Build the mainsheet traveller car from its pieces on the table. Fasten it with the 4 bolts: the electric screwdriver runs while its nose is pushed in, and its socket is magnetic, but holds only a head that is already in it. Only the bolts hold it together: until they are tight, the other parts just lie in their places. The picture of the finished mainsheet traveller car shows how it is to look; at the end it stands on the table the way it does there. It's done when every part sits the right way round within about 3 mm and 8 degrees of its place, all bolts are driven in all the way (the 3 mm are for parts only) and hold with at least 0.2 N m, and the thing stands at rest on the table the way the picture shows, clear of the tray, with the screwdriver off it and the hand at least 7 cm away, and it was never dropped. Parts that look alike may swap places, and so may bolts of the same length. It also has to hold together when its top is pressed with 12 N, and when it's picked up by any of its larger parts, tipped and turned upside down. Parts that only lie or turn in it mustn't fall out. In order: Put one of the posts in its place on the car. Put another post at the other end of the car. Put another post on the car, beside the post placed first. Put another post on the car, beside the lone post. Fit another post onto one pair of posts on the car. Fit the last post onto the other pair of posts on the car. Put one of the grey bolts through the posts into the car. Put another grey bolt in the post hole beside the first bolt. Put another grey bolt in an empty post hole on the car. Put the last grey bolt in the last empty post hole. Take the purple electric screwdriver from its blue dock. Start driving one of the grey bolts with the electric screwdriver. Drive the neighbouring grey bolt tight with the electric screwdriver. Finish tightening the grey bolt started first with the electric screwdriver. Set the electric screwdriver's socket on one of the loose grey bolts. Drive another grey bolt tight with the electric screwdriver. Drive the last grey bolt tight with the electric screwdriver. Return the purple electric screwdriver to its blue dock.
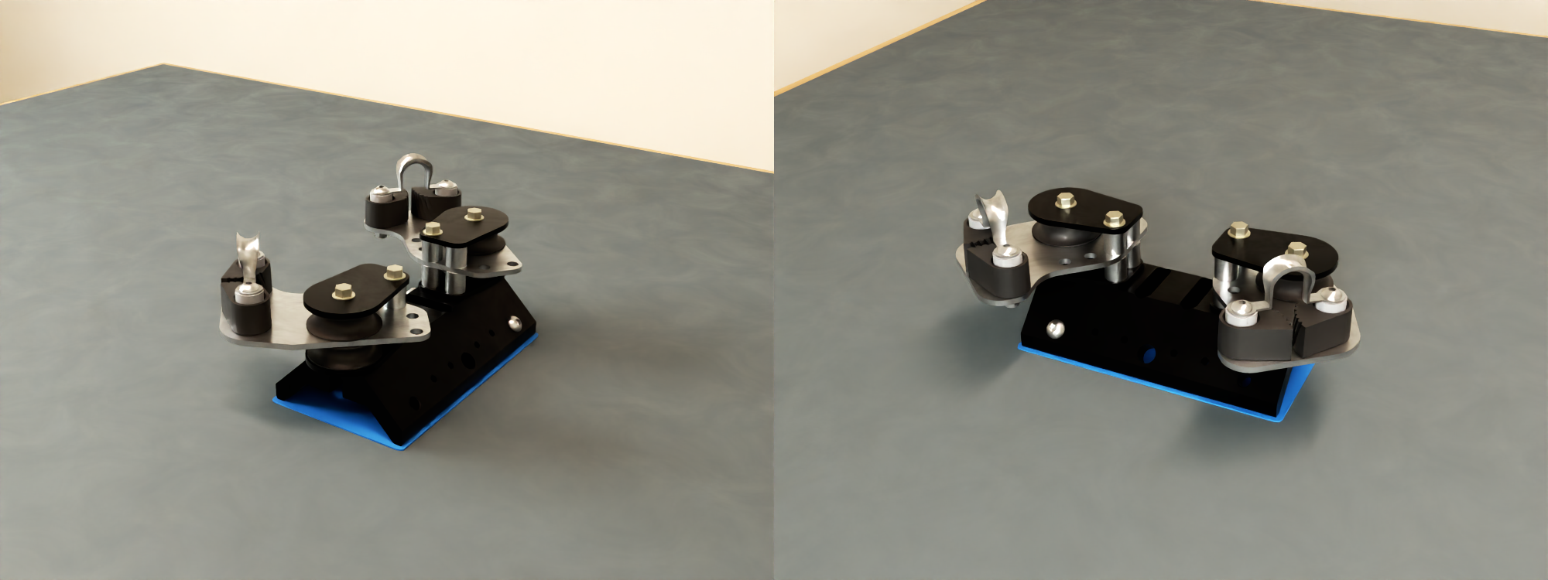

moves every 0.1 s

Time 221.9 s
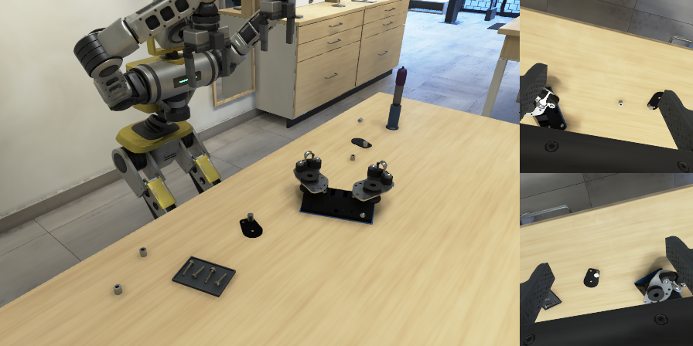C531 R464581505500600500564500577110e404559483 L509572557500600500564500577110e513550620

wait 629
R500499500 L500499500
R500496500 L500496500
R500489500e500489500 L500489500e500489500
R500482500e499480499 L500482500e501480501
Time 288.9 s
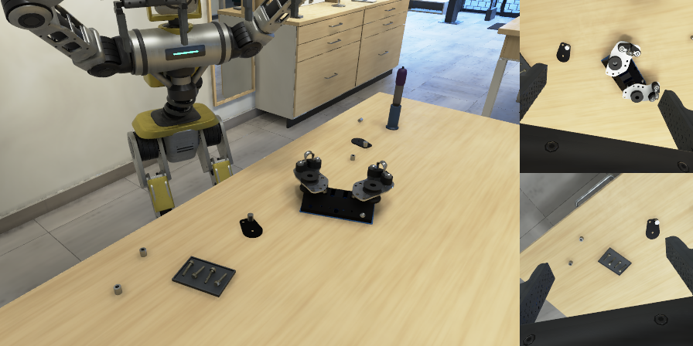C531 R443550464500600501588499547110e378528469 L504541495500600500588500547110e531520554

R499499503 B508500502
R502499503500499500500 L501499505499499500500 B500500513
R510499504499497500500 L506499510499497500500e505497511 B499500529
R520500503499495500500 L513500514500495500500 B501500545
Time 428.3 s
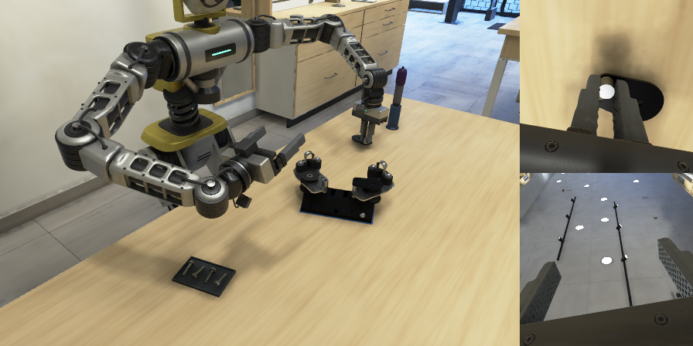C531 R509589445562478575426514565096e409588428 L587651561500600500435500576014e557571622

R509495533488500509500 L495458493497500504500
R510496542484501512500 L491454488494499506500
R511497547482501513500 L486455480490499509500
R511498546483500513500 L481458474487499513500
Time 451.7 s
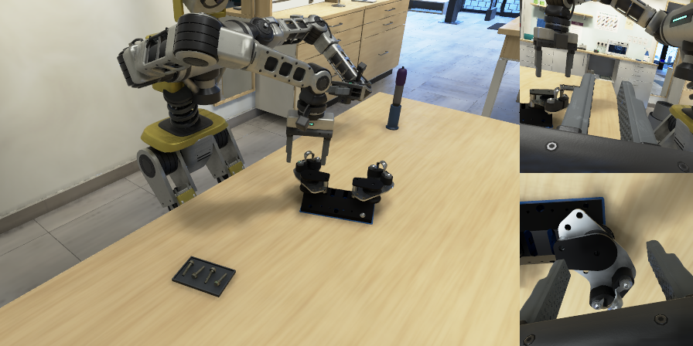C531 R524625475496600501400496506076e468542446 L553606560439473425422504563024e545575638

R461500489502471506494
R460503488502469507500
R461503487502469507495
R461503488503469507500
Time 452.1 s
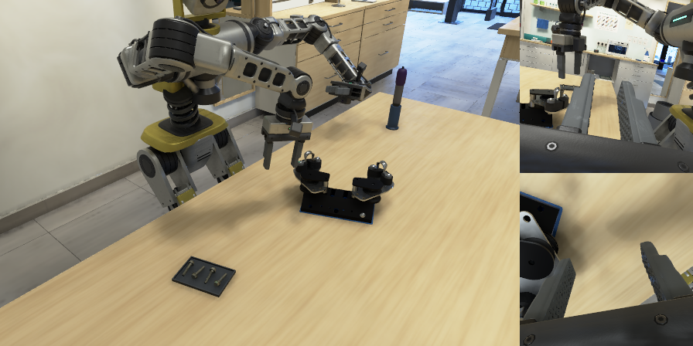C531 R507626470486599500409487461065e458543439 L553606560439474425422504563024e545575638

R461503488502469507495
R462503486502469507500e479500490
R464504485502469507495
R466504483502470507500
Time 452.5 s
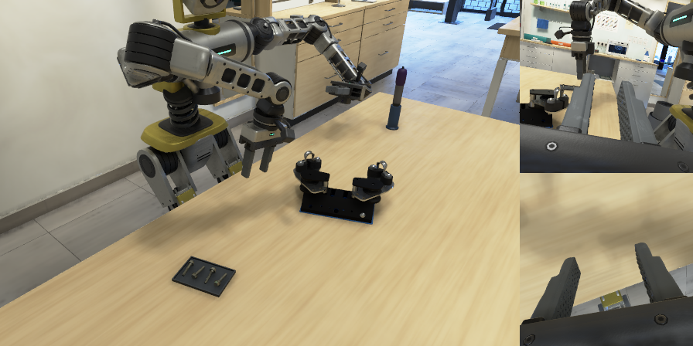C531 R491627464478597495438482424055e448544434 L553606560439474425422504563024e545575638

R469503481502470507494
R471503479502469507500
R473503477502469507495
R474503475502469507500
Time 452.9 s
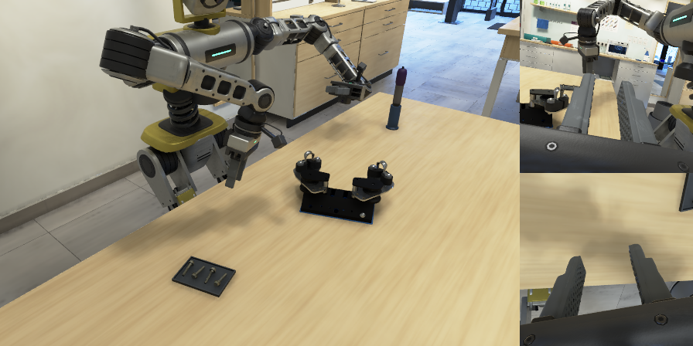C531 R479628454473595486479480404044e438545430 L553606560439474425422504563024e545575638

R476503473502469507495e473511491
R478503472502469507500
R479503471502469507495e470516493
R482502470502469507500
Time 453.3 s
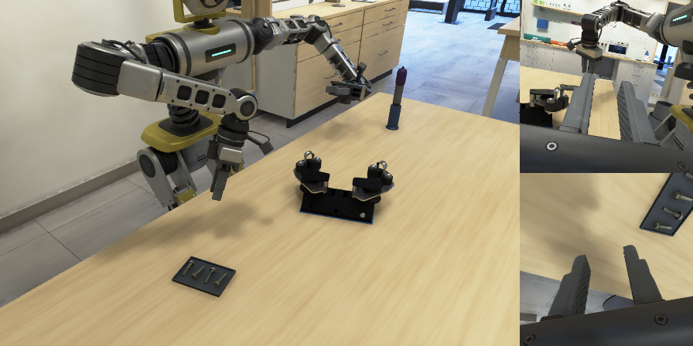C531 R470630442472593476526484405034e426550427 L553606560439474425422504563024e545575638

R485502469502469507494
R487502468502469507500e471513498
R487503467502469507495
R487503467502469507500e468515501
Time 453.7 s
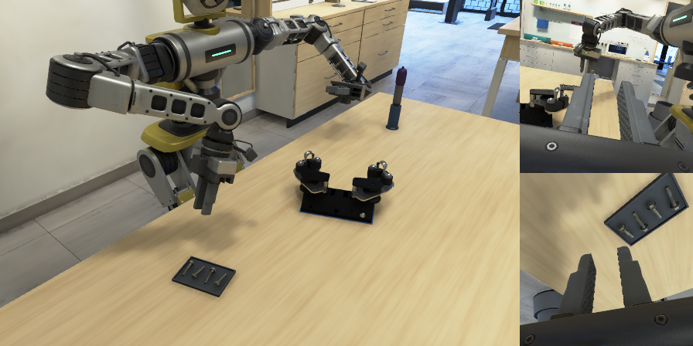C531 R464631428476592467567491426023e414556426 L553606560439474425422504563024e545575638

R488504467502469506496
R489512470502472506500e473516504
R491521474502476505500
R493530482501483504500e490517501
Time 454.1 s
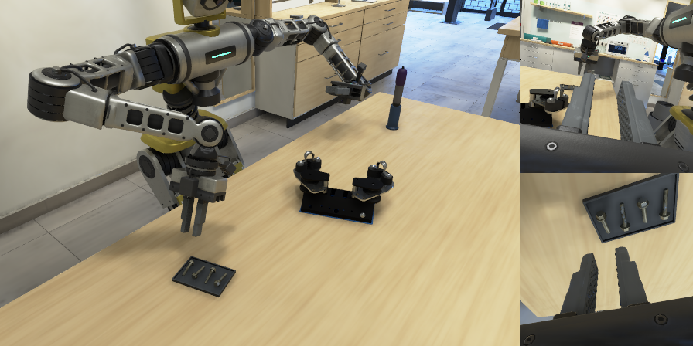C531 R460637416483591462590499457019e402562427 L553606560439474425422504563024e544576638

R496535490500490502500
R498530496500495501500e503514498
R500520499
R500510500
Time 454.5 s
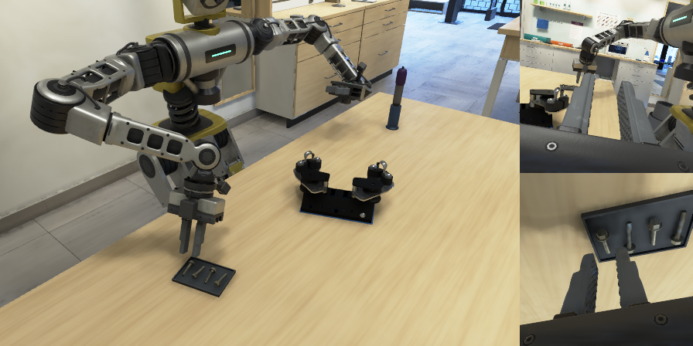C531 R459649414484591461593501463019e403568427 L553606560439474425422504563024e545575638

hold
hold
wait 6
R500502499
R499506498
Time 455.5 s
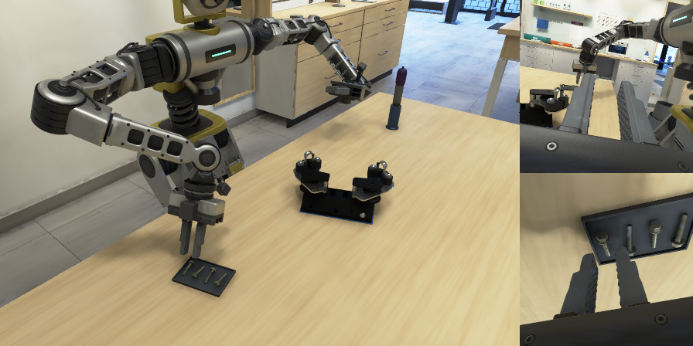C531 R459649414484591461593500463019e403568427 L553606560439474425422504563024e545575638

R498509498
R498511497500499500500
R499510498
R499507499
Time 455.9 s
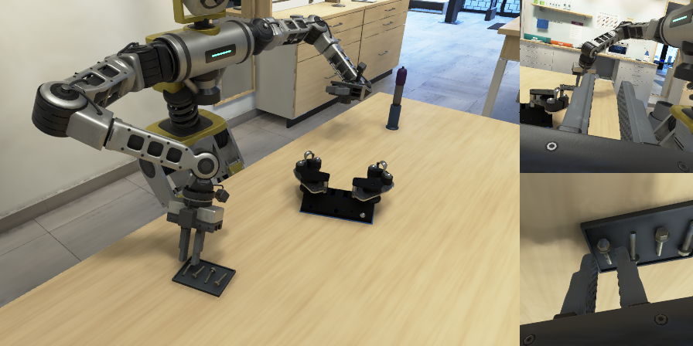C531 R458653413484591461593501464019e404570426 L553606560439474425422504563024e545575638

R500505500
R500506500
R501505500
hold
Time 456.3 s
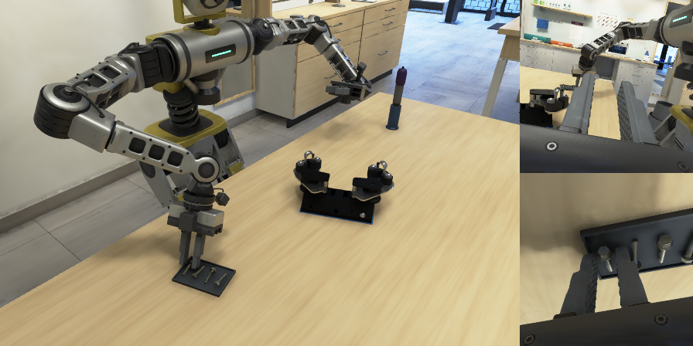C531 R458655413484591461593501464020e404570426 L553606560439474425422504563024e545575638

hold
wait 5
R500502500500500499480
hold
hold
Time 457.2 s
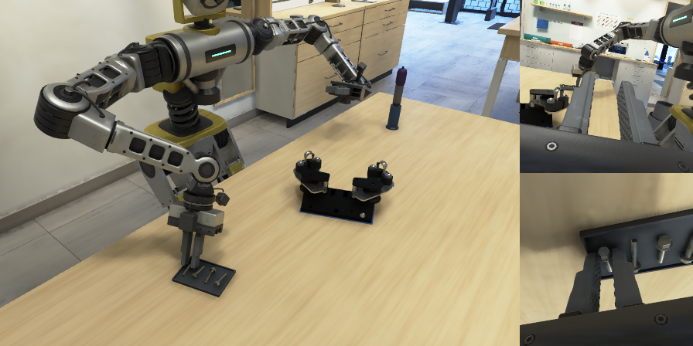C531 R458655413485591461593500464014e404570426 L553606560439473425422504563024e545575638

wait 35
R500501500
R500496500
R500489500
R503476502501501499500
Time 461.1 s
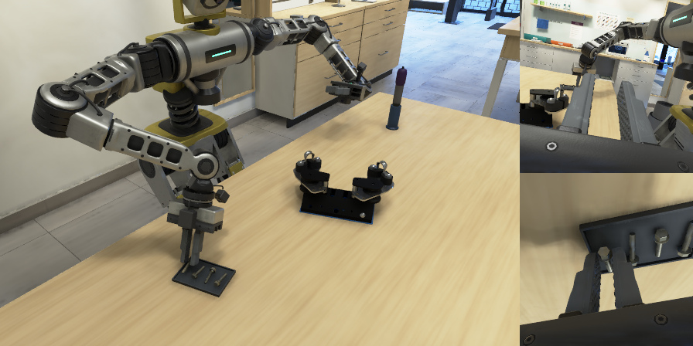C531 R458652413485591461593500464014e403570426 L553606560439474425422504563024e545575638

R508466506502502497500
R520465513506504493500
R533471521510505488500
R543481527512507485500
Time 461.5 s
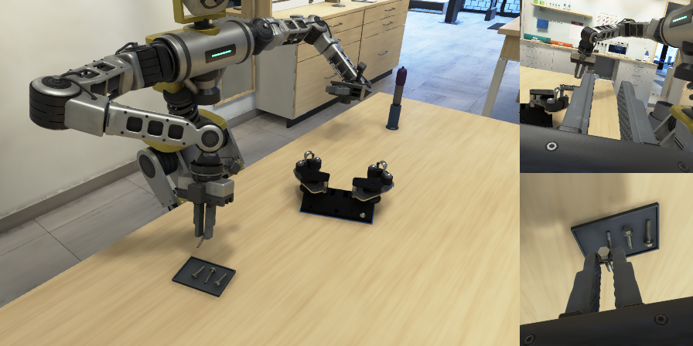C531 R469638420495596472590492458014e402566427 L553606560439474425422504563024e545575638

R547490531513508483500
R549494531514509482500
R549493531514509481500e516498497
R550492531514508480500
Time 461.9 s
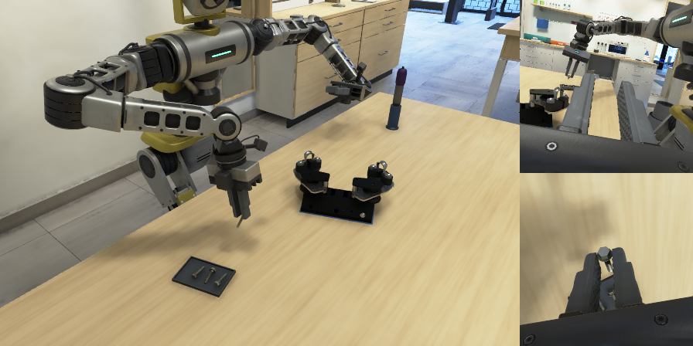C531 R490635433518598490580480443014e410566425 L553606560439474425422504563024e545575638

R550491531514508480500
R550490531515508481500
R550491531515509481500
R551491531514509481500e521506498
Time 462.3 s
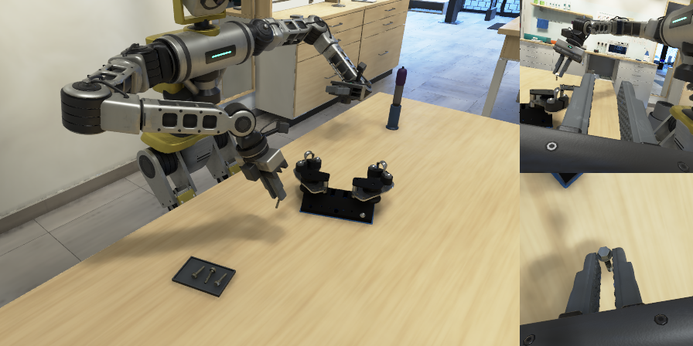C531 R511631447544590507565473429014e417568424 L553606560439474425422504563024e544576638

R551490531514509481500
R551489531514508480500
R551490530514508480500
R549490529513509481500
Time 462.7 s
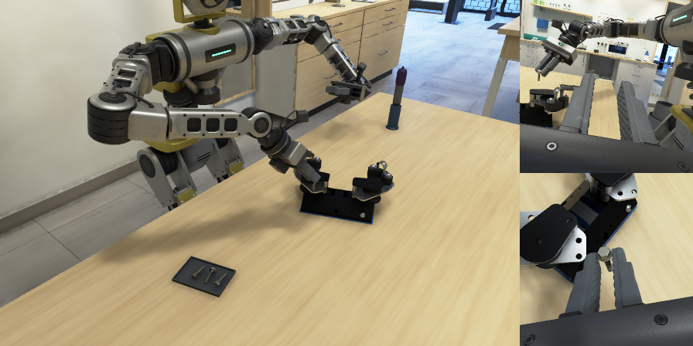C531 R533626460568572517548474416014e428573424 L553606560439474425422504563024e545575638

R546490528513508482500
R539491524511507485500e523526507
R531494517509506488500
R520502510505504492500
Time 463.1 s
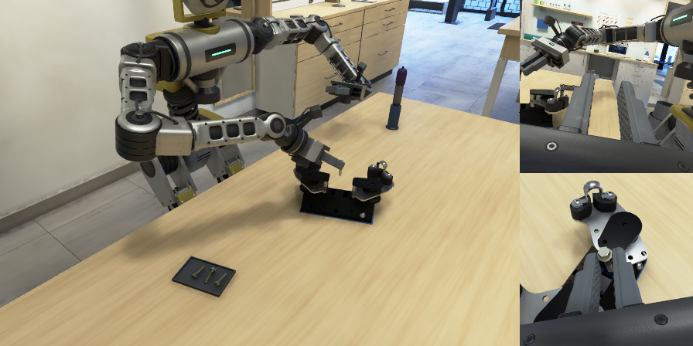C531 R548623469582554519535480408014e438583427 L553606560439474425422504563024e545575638

R509511505502501496500
R502509501
R500504500
hold
hold
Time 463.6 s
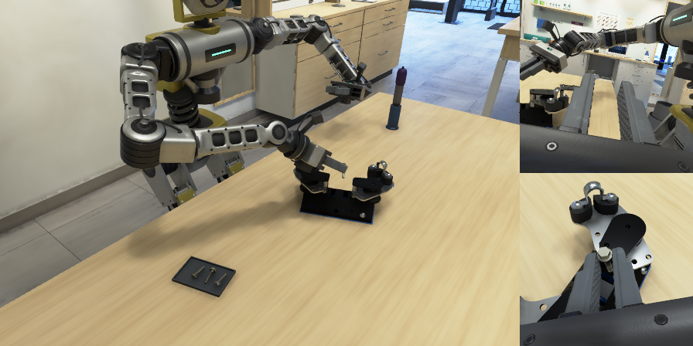C531 R549626470583552519534480408014e439588428 L553606560439474425422504563024e545575638

hold
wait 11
R504500501
R509500503
R513500504
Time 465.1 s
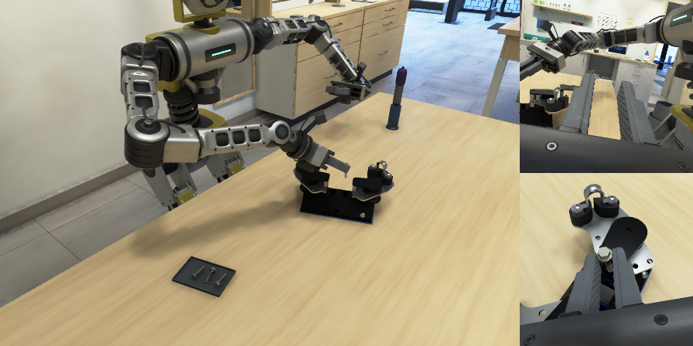C531 R552626471583553519534480408014e441588429 L553606560439474425422504563024e545575638

R515499505
R516499505e516499505
R515500504
R510503503
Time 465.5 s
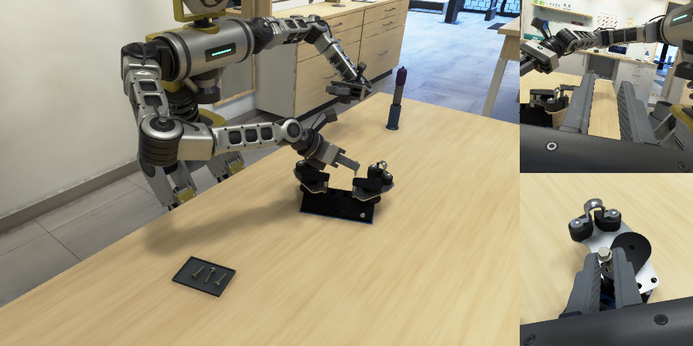C531 R558626473583553519534480408014e447588431 L553606560439474425422504563024e545575637

R505504502
R502504501
R500503500
R500503500
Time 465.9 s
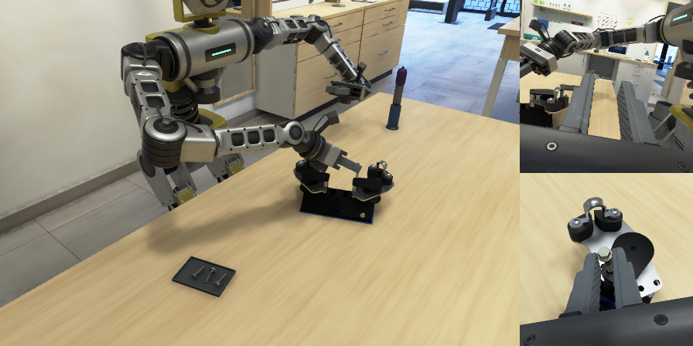C531 R559628473583553519534480408014e449589432 L553606560439474425422504563024e545575637

R500503500
hold
hold
R500501500
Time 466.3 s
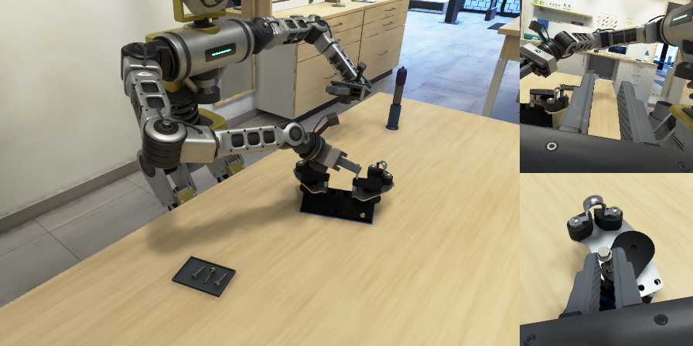C531 R559629473583552519534480408014e449590432 L553606560439474425422504563024e545575637

R499502501
hold
hold
R500501499504500501500
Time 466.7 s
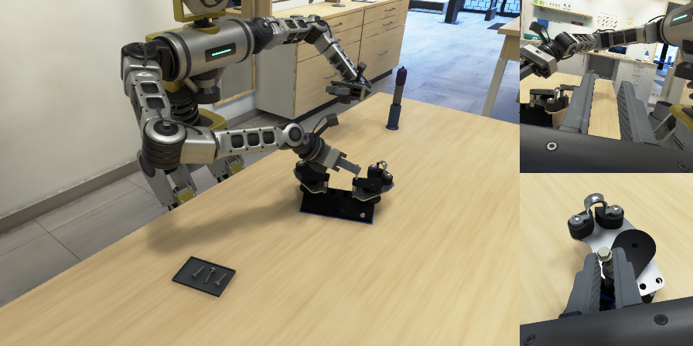C531 R559629473583552520534480408014e449590432 L553606560439474425422504563024e545575637

R501501498507500502500
R501501497508500503500
R501500497509500503500e503487497
R501500497508500503500
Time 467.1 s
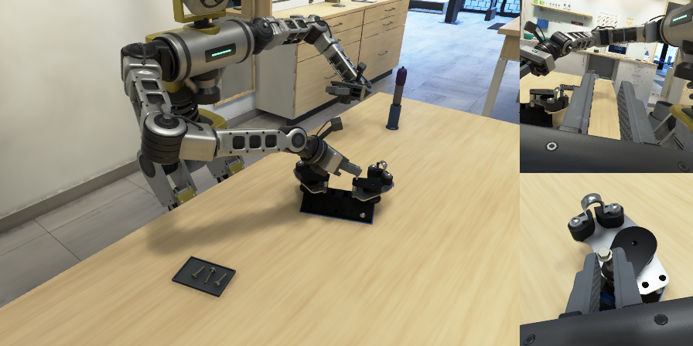C531 R559630472581553526535494406014e449587431 L553606560439474425422504563024e545575638

R501501497506500503500
R501501499504500501500
R500502500
hold
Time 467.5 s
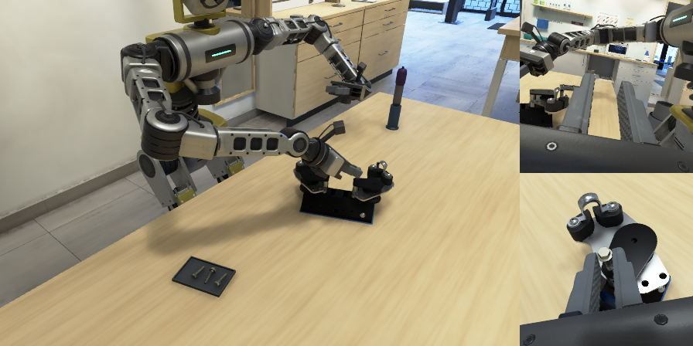C531 R559630472580553529535498406014e450585431 L553606560439474425422504563024e545575638

hold
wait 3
R500501500
R500504500
R500506501
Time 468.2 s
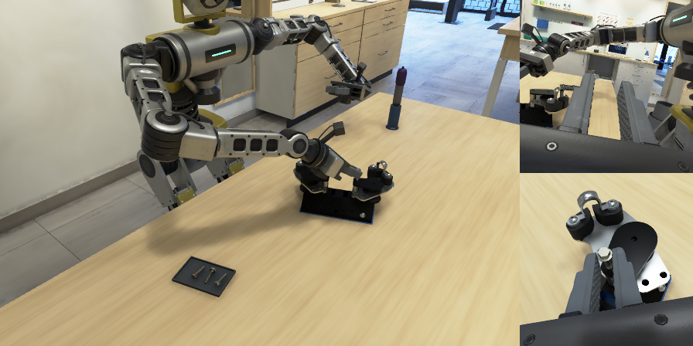C531 R559631472580553529535498406014e450585431 L553606560439474425422504563024e545575638

R500506501
R500504500
R500503500
hold
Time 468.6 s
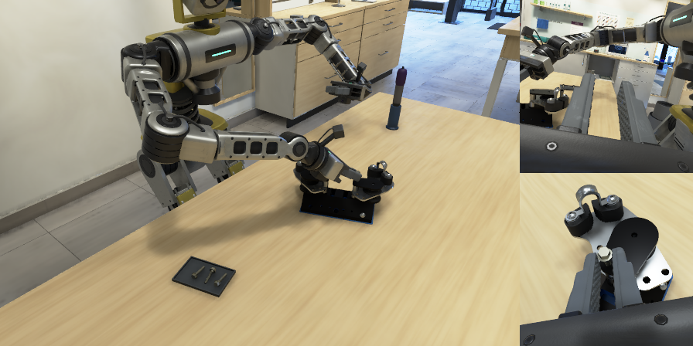C531 R559633472580553529535498406014e450586431 L553606560439474425422504563024e545575638

hold
hold
R500500500500500500514
R500500500500500500505
hold
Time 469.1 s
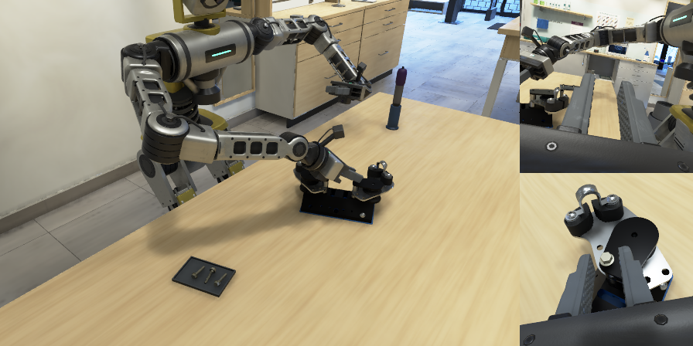C531 R559633472580553529535498406018e450587431 L553606560439474425422504563024e545575638

hold
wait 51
R500497500
R500492500
R497487497499500501500
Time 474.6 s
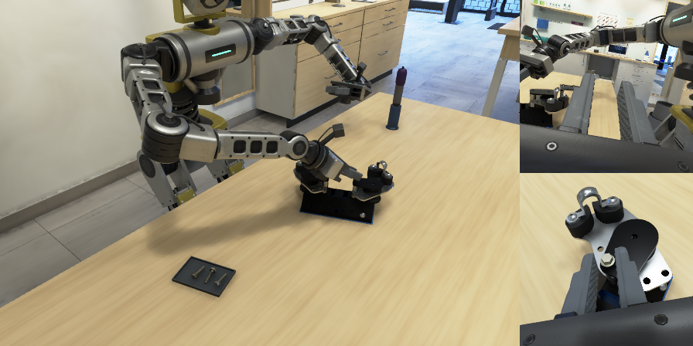C531 R559632472580553529535499406019e450586431 L553606560439474425422504563024e545575638

R489484492496498504500
R479487486493495508500e490468491
R469496480489492511500
R460505474486491514500
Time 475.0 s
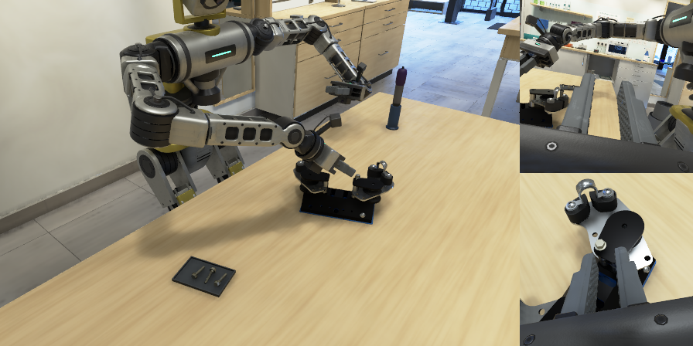C531 R551627466572563527541493409019e445575428 L553606560439473425422504563024e545575638

R454509471485490516500
R452509469485489517500
R452510467484489518500e479483496
R452509465483489518500
